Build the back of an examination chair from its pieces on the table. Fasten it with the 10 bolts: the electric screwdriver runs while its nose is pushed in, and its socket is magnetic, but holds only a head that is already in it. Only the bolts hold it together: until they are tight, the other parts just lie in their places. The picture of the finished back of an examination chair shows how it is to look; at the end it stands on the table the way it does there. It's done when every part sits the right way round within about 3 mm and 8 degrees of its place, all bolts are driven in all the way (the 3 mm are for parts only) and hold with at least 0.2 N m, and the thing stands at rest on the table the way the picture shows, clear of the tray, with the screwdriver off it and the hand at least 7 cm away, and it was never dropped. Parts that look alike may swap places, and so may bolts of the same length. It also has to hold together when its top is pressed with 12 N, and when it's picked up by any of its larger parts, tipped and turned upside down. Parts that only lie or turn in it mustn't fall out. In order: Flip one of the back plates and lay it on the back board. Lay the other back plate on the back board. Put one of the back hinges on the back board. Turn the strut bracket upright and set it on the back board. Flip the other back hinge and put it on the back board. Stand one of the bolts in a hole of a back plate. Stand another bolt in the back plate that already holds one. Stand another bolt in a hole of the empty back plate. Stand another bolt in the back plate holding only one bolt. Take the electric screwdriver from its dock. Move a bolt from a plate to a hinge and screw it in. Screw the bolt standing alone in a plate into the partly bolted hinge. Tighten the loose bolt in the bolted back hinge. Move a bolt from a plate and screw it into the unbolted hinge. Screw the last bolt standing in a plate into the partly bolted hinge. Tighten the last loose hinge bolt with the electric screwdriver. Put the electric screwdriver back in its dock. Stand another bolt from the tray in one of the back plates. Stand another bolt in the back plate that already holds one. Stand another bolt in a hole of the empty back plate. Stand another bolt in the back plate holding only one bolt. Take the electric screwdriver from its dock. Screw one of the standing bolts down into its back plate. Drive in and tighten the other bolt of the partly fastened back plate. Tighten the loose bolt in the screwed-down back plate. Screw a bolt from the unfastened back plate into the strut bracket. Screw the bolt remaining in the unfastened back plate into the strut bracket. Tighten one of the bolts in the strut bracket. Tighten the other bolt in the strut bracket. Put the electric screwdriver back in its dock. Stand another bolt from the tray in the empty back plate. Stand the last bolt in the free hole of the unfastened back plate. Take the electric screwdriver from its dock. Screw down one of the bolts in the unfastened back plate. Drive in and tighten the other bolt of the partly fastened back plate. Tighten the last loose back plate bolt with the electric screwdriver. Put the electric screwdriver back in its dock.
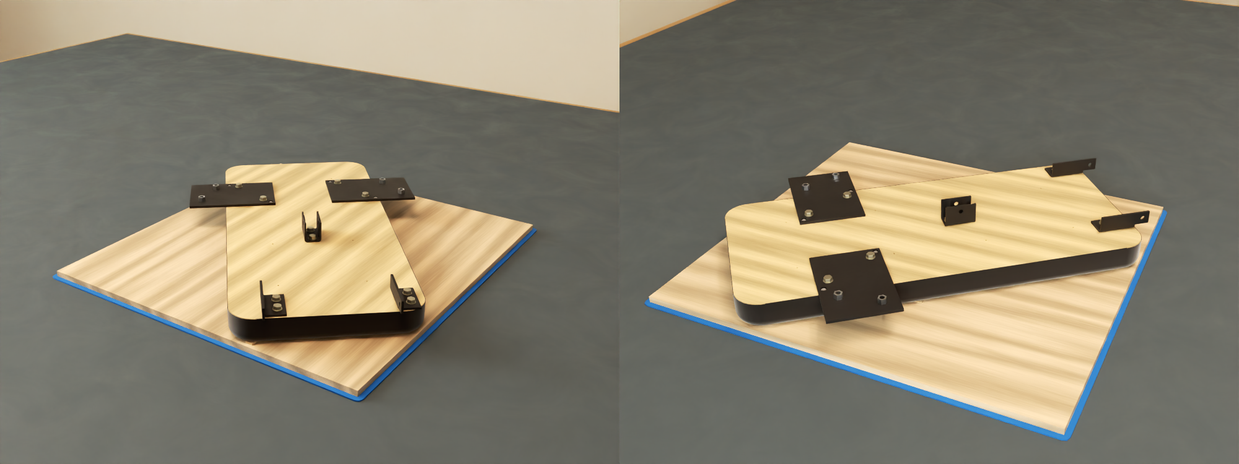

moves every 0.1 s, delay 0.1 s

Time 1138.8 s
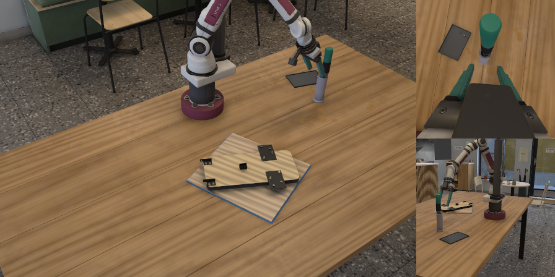C541 R603721604540587528559498419055

R511505509
R515506511500501500500
R518506512
R518504512
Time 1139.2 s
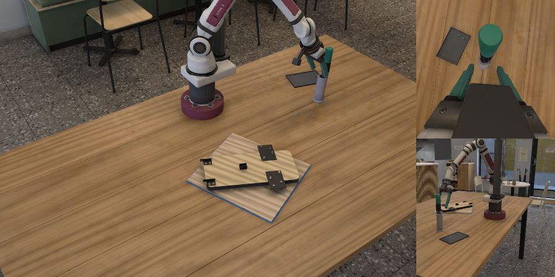C541 R608723608540587528559498419055

R515503511
R511501508
R507500505
R504500503
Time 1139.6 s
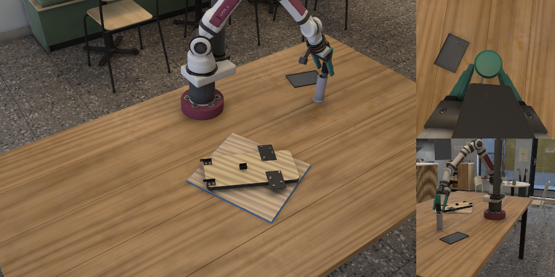C541 R614725612540587527559498419055

hold
hold
hold
R500500500500500500460
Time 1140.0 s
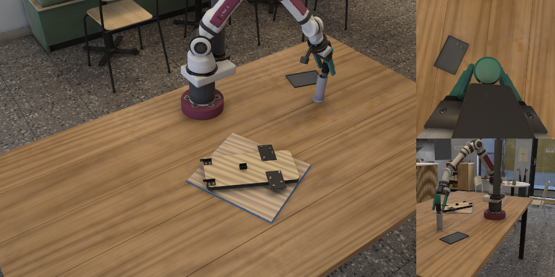C541 R615725613541587527559498419055

R500500500500500500460
R500500500500500500460
R500500500500500500464
hold
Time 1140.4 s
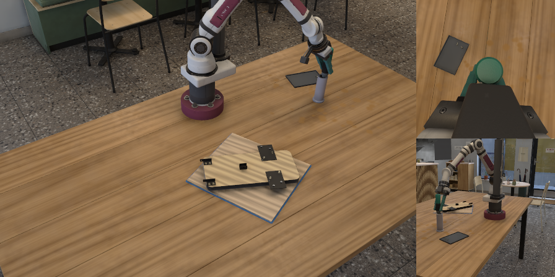C541 R615725613541587527559498419030

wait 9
R499499500
hold
R500497501
R500496501
R501495500
R501494500
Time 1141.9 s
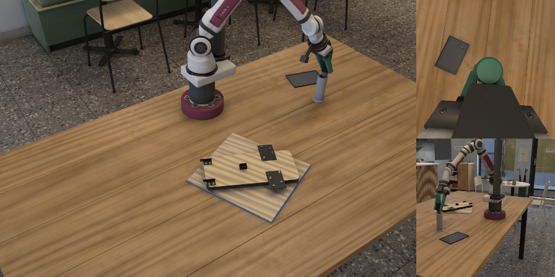C541 R615724613541587527559498419030

R500494499
R500494500
R500494500
R500495500
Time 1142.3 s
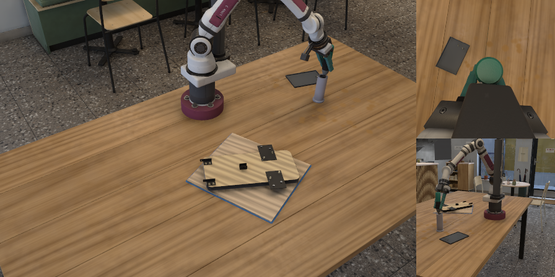C541 R615722613541587527558498419030

R500496500
R500497500
R500498500
R500498500
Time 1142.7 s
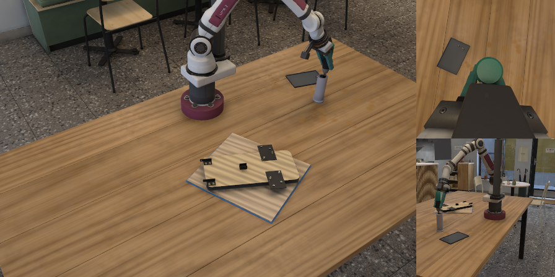C541 R615720613541587527559498419030

hold
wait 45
R500499500
R500497500
R500494500
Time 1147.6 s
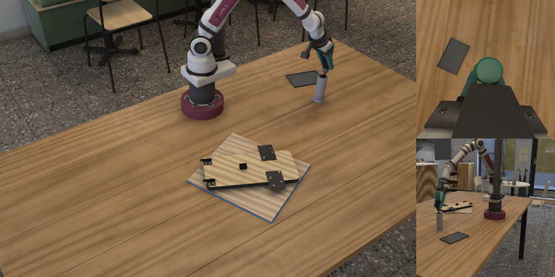C541 R615720613541587527559498419030

R500490500
R500487500
R500484500
R499482500
